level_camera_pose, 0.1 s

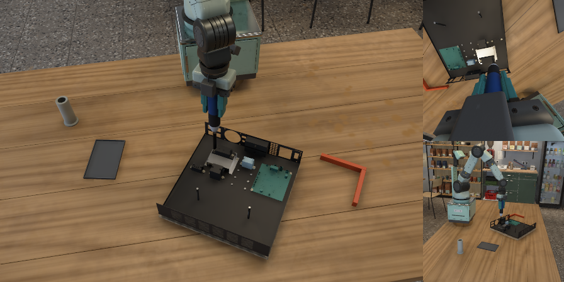R -8 672 676, -2 100 -3, -92 -1 40, 32. Camera 892, -2 76 64, 100 2 0
R498668419498600497408499540032

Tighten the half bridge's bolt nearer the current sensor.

R498668419498600497408499540022
